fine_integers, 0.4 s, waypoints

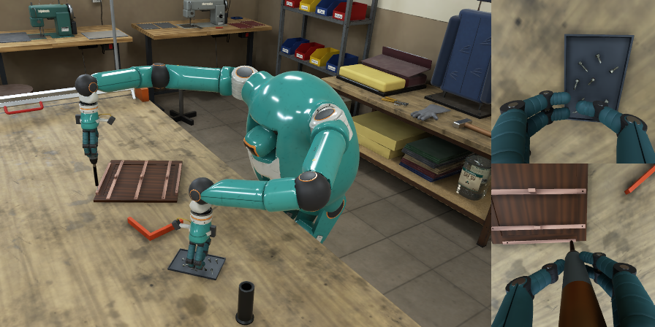R 620 -335 178, 3 4 -100, 46 89 5, 19, tips 0 -19 144, 12 17 145, -12 19 145. L 491 221 34, 6 5 -100, -75 -66 -8, 6, tips 0 12 129, 12 -11 131, -12 -11 130. Base. Camera 950 1110 890, -49 -73 -47, -84 54 5
61964,-33498,17836,7378,30310,729,1918,0,-1862,14374,1151,1651,14503,-1152,1881,14518,49141,22142,3401,-27990,12576,-497,643,0,1232,12924,1152,-1140,13058,-1151,-1102,13048,0,0,0

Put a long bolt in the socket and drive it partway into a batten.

62026,-33394,17704,7378,30306,731,471,0,909,12898,1152,-226,13703,-1151,-458,13500,49108,22158,3398,-27990,12577,-502,617,0,1208,12918,1151,-1153,13052,-1152,-1114,13041,-8,23,3
